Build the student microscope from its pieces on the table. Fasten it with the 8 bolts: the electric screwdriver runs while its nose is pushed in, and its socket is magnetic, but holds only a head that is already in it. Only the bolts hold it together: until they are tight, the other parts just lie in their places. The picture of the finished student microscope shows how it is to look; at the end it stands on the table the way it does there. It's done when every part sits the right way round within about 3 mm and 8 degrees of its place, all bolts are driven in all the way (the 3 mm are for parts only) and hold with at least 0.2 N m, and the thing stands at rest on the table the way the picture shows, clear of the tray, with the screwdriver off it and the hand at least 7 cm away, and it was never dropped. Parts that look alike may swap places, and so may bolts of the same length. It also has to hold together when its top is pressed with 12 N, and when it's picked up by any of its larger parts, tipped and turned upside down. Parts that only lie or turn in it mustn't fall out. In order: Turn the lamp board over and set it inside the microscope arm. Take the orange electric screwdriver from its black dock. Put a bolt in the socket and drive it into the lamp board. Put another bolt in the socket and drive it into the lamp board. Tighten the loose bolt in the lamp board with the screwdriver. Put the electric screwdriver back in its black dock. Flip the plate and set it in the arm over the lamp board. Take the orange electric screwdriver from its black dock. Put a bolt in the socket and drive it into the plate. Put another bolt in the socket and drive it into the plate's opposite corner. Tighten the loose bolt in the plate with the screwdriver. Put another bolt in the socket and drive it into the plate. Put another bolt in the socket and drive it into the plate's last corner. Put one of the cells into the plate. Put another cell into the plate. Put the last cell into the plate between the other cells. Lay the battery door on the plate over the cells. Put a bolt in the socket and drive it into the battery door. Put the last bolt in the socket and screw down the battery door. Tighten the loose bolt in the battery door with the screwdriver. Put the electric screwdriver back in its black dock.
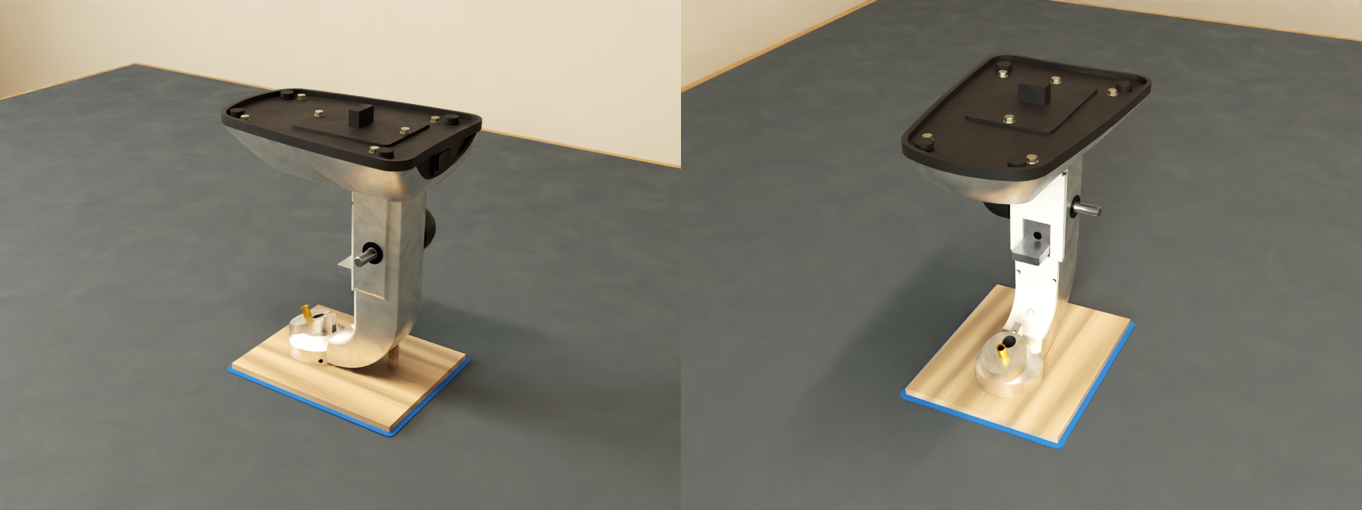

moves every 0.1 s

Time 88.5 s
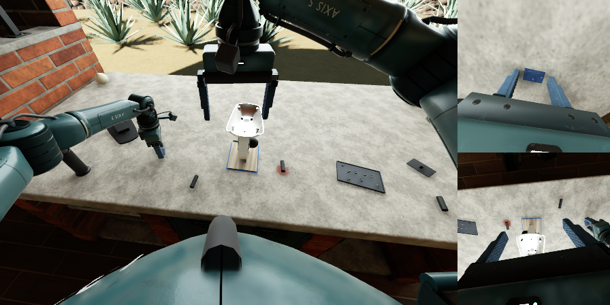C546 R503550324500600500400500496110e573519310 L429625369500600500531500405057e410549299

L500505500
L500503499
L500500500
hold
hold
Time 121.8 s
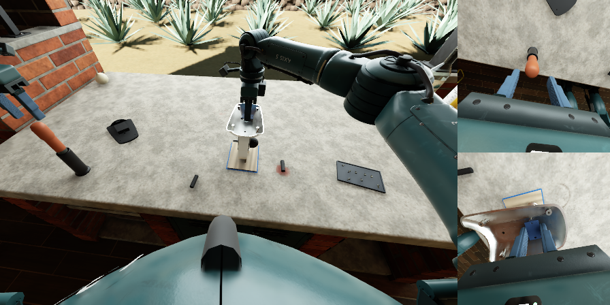C546 R515583372500600499515501599025e560529313 L363565344500600500599500490056e378528273

R499502500
R499503499
R499503499
R500500500
R500500500
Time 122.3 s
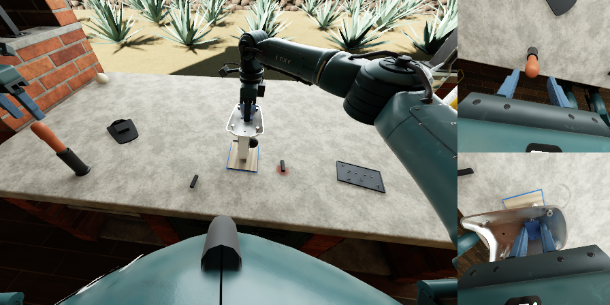C546 R514584372500600500515500599025e560529313 L363565344500600500599500490056e378528273

hold
hold
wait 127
R500500500500500500514
R500500500500500500507
hold
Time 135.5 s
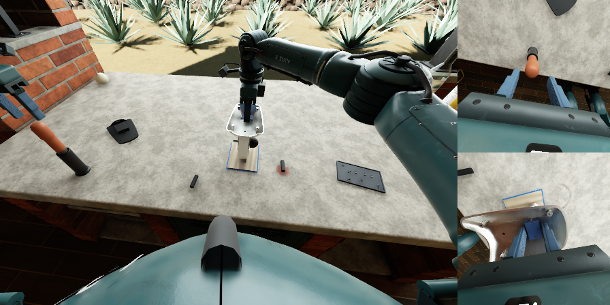C546 R514584372500600499515501599032e560529313 L363565344500600500599500490056e378528273

hold
R500499500
R500498500
R500494500
R500488500
R500481500
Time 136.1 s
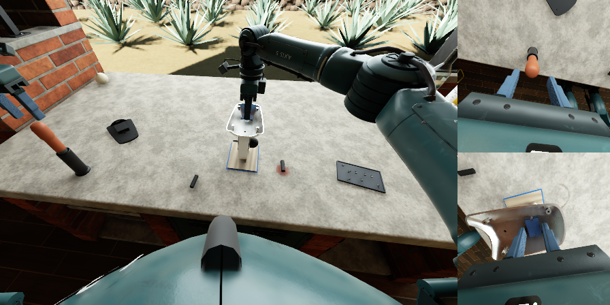C546 R514580372500600499515501599032e560528313 L363565344500600500599500490056e378528273

R500474500
R504471499500501500500
R511472497
R521477494500502500493
R529482490500502500500
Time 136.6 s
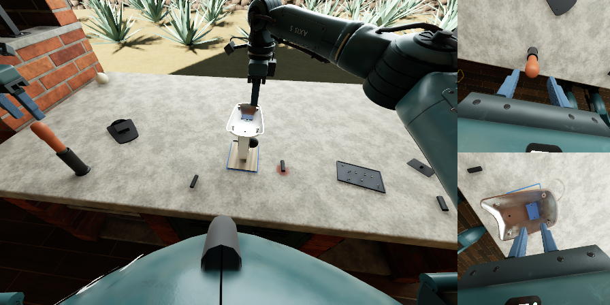C546 R519568371500600500517500599027e564521312 L363565344500600500599500490056e378528273

R537488488500502500493
R543494486500502500500
R548498485500502500493
R548500485500502500500
R548500485499502500496
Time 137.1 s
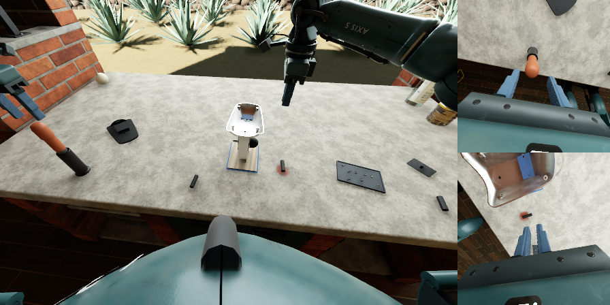C546 R543565363500600501520499598009e587520306 L363565344500600500599499490056e378528273

R548500485499502500500
R549500485500502500500
R550499485500502500500
R549499485500502500500
R549499485499502500500
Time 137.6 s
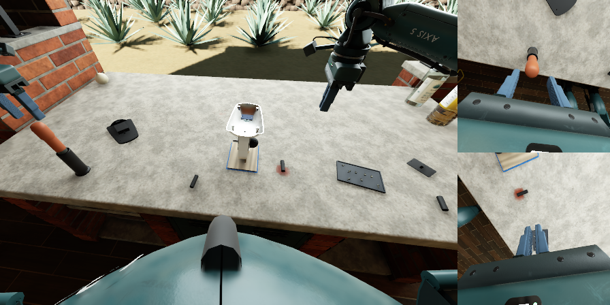C546 R569564355500600501524499597008e607522294 L363565344500600500599499490056e378528273

R548501485499502499500
R547503485500503499500
R545509485500503500500e523504474
R543516487
R540524488500502500500
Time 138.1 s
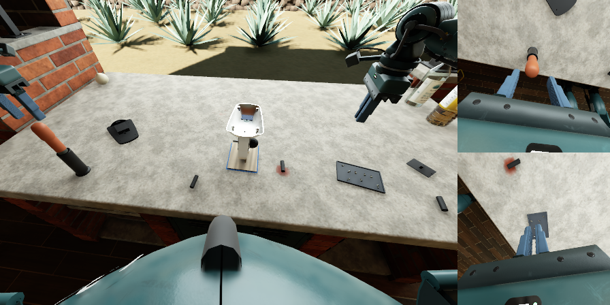C546 R592569348500600500528500596008e620525281 L363566344500600500599500489056e378528273

R537531489
R534536490500502500500
R531539490500502500500
R530541490500503500500
R530540491
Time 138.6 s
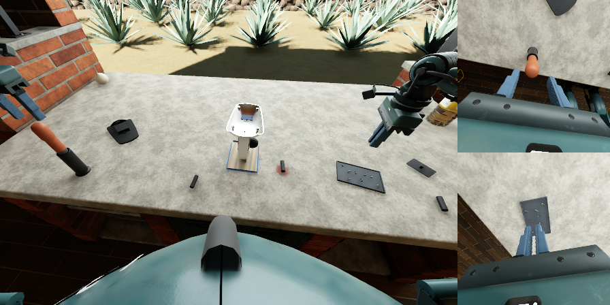C546 R609589343500600500532500595008e626532271 L363566344500600500599500490056e378528273

R530538491500502500500
R530536491500502499500
R526532491500502499500
R522528492500502500500
R517521495
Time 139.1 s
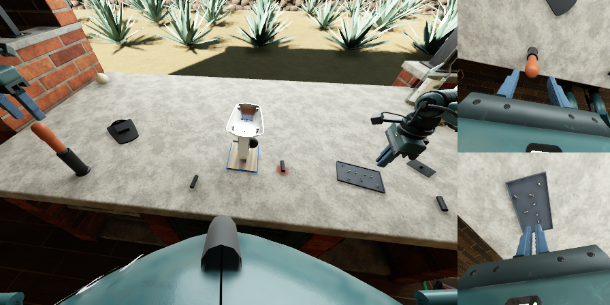C546 R623606339500600500535500594008e629536266 L363566344500600500599500490056e378528273

R512515497501501500500
R507508498
R503503499
hold
hold
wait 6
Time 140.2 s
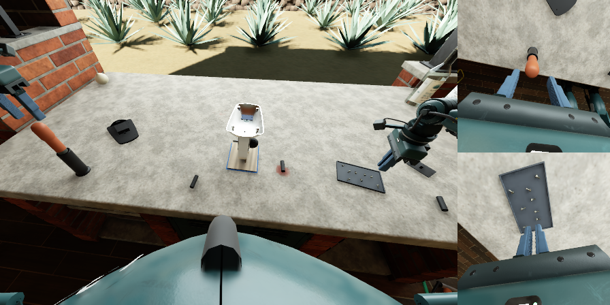C546 R625609338500600501536500593008e629537265 L363566344500600500599500490056e378528273

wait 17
L500501500
L500504500
L499510499
L499517498
L499523498501500500500
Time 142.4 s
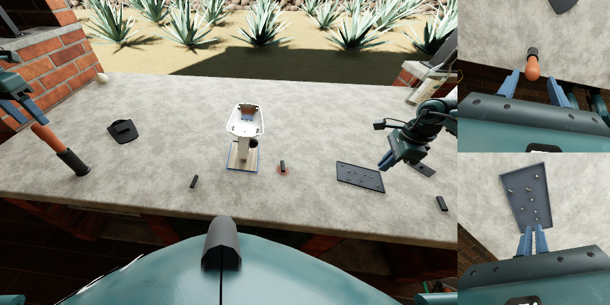C546 R625609338500600501536500593008e629537265 L363569344500600500599500489056e377530272

L499529499
L499531500
L499531500
L499527500
L499523500
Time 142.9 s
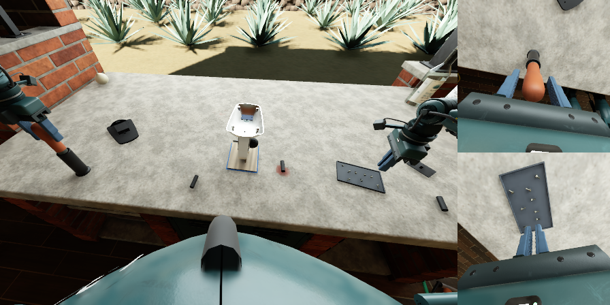C546 R626609338500600501536500593008e629537265 L363586344500600500599500490056e376535270

L499517500
L500510500
L500505500
hold
hold
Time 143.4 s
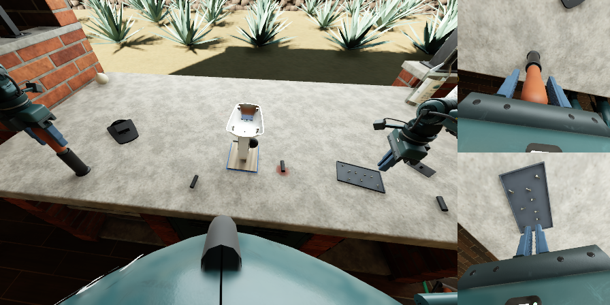C546 R625609338500600501536500593008e629537265 L363590344500600501599500490056e376537269

L500500500500500501460
L500500500500500501460
L500500500500500500460
L500499500500500500460
L500499500500500500466
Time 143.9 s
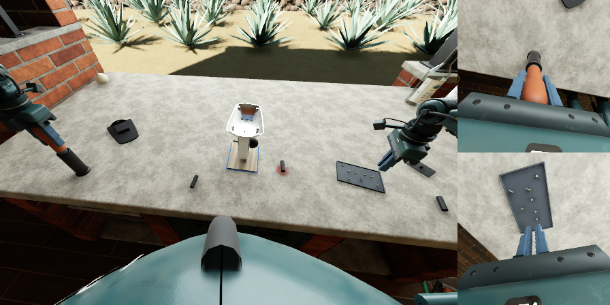C546 R626609338500600500536500593008e629537265 L363590344500600500599500490035e376537269

hold
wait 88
R499500500500501500500
R498500500500504500500
R496500501499510501500
R494500502499518501500
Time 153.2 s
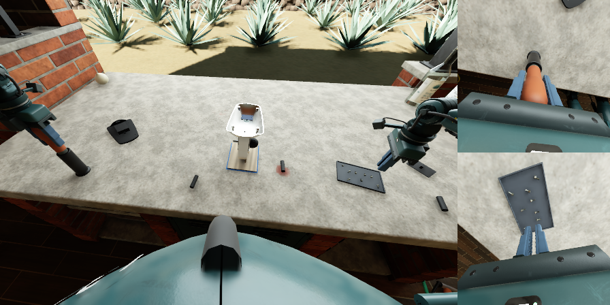C546 R625609338500600500542500591008e629537266 L363590344500600501599500490035e376537269

R492500502498525501500
R489500502497533502500e497497507
R487501504497540502500
R486500505497543502500
R485501504496545502500
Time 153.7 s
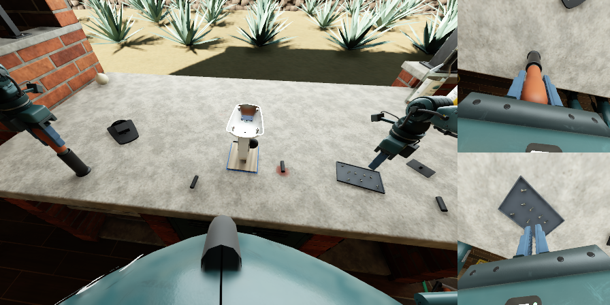C546 R620610340497600497582504557008e627538269 L363590344500600501599500490035e376537269

R485502504495545501500
R487503504494545500500
R488505504494545500500
R488507504494545500500e495500509
R489509504494544500500
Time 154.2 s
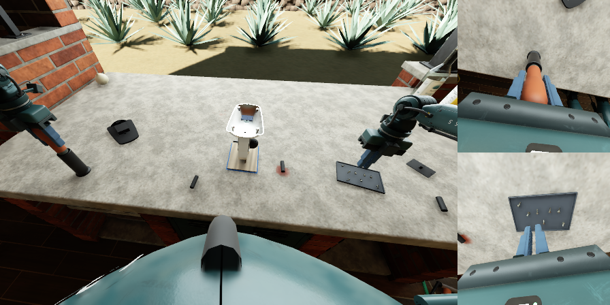C546 R612611343491599492596507472008e624538274 L363590344500600501599500490035e376537269

R491510504494542500500
R492513503494536499500
R493514502495529499500
R494514501496521499500
R496513500498513500500
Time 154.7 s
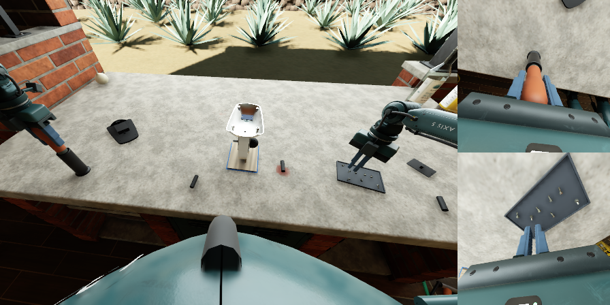C546 R608617344487599490563500423008e622540278 L363590344500600500599500490035e376537269

R498511500499507500500
R500507500
hold
hold
R500500500
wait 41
